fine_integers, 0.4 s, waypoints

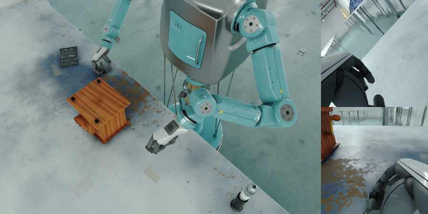R 351 -344 -1, 19 63 -75, 97 -25 4, 6, tips 17 32 106, 18 62 107, 6 45 63. L 513 271 237, 16 -3 -99, -97 17 -16, 15, tips 17 -26 106, 18 -68 108, 6 -44 74. Base. Camera 802 579 1042, -40 -44 -80, -74 67 1
35138,-34381,-97,-20556,-16128,-8073,644,1680,3175,10643,1831,6152,10744,640,4487,6286,51337,27114,23732,-19559,23157,-1866,1546,1690,-2556,10637,1760,-6829,10782,648,-4374,7437,0,0,0

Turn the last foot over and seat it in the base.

35119,-34375,-124,-20426,-16089,-7989,1275,1682,2587,10613,1732,6663,10749,640,4387,6486,51356,27057,23775,-19558,23155,-1871,1592,1645,-2468,10646,1757,-6762,10777,650,-4375,7439,1,14,0
